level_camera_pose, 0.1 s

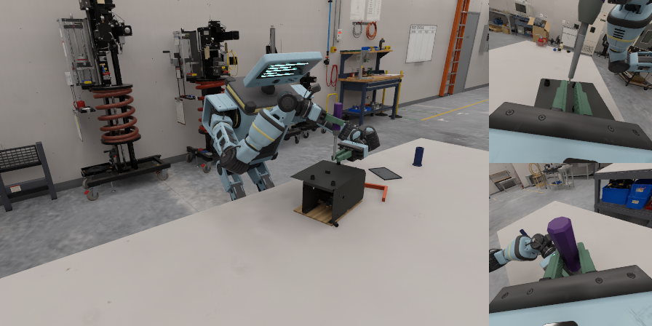R 340 253 1092, 93 38 -4, -4 0 -100, 27. L 346 402 1106, -81 14 -57, -57 0 82, 14. Base. Camera 624, -1 35 94, 100 4 0
R585563523593538496496500400027 L586601527419514443443500582014 B500500500

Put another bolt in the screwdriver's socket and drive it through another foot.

R582565516593538496496500400000
